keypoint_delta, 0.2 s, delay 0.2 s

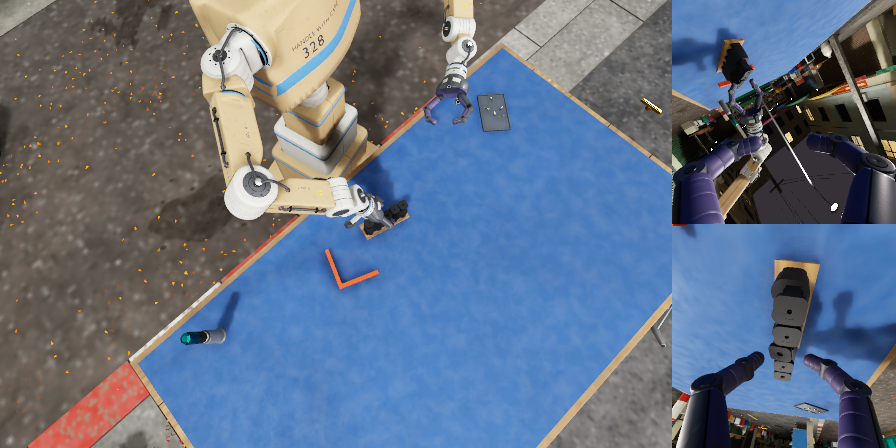R 100 1038 332, 45 88 14, -49 11 86, 45, tips 0 -31 146, 0 31 146. L 264 912 555, -27 10 -96, 85 -45 -29, 45, tips 0 32 130, 0 -30 131. Base. Camera 1136, -5 96 28, 100 5 0

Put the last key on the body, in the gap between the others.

R500481500502499495498500503t500500500i500500500 L500500500504498499496502502t500500500i500500500 B500500500
